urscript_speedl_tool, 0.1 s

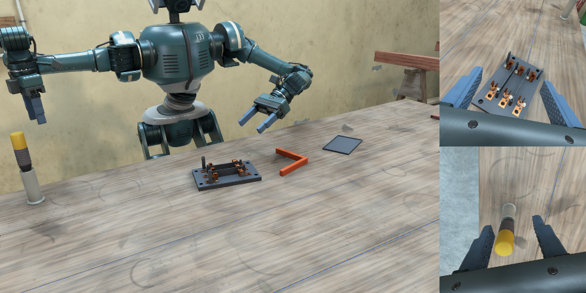R -524 275 909, 0 100 0, 71 0 -70, 54. L 77 371 1012, -73 46 -50, -57 0 82, 80. Base. Camera 529, -2 40 92, 100 6 0

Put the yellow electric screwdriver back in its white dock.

halt
